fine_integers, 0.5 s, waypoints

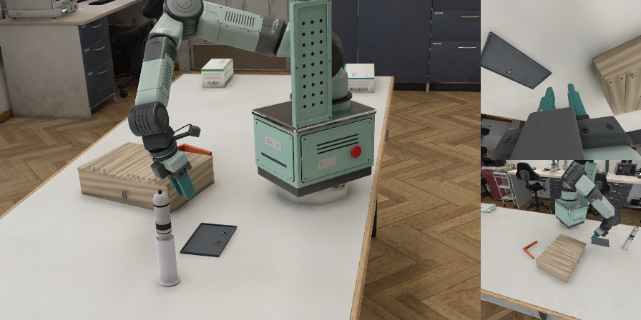R 23 375 95, 6 -36 -93, 99 15 0, 28. Camera -1368 1002 772, 81 -46 -37, -51 -86 -5
2311,37515,9528,18452,21512,-3518,2817

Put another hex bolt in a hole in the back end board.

-1293,37382,8834,9788,23871,-2865,2817
